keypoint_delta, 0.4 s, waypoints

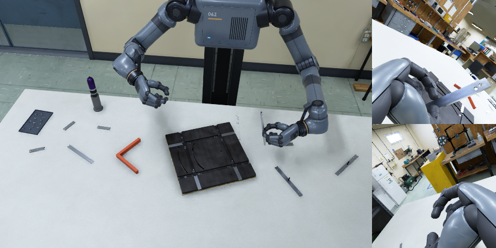R -67 771 859, 93 36 -11, -12 0 -99, 12, tips 17 27 108, 26 66 109, 6 44 75, -13 40 67. L 309 944 849, -88 24 41, 42 -2 91, 2, tips 17 -32 108, 25 -55 109, 6 -44 69, -13 -41 62. Base. Camera 1087, 0 73 69, 100 0 0

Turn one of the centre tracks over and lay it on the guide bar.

R575673491515428494516428503t500500500i500500500m500500500r500500500 L381530513471458447482457453t501497498i500502498m500500501r500500500 B500500500
